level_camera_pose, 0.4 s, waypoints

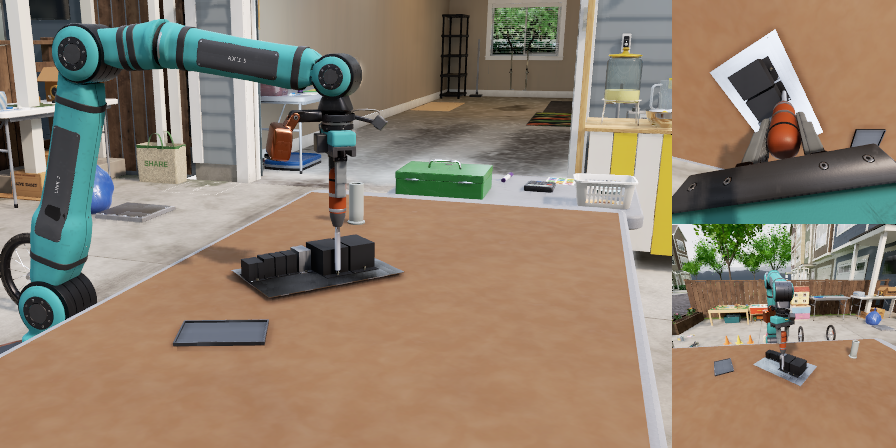R 2 286 1403, 0 100 0, 25 0 -97, 35. Camera 475, 0 25 97, 100 0 0
R500572601500600500525500403035

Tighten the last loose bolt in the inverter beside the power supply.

R500573601500600500525500403025
